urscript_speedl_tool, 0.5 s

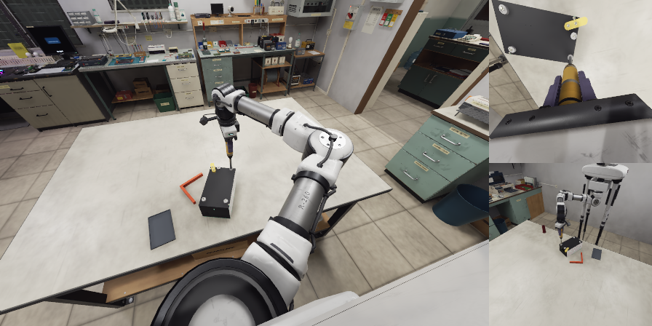R -65 469 540, 1 100 1, -29 0 96, 30. Base. Head -17 47. Camera 713, 0 73 69, 100 0 0

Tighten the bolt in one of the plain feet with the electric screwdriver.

speedl(in_tool([0.000, 0.000, 0.003, 0.00, 0.00, 0.00]), a=5)
rq_move(253)
set_base([0.000, 0.000, 0.000])
set_head([0.00, 0.00])
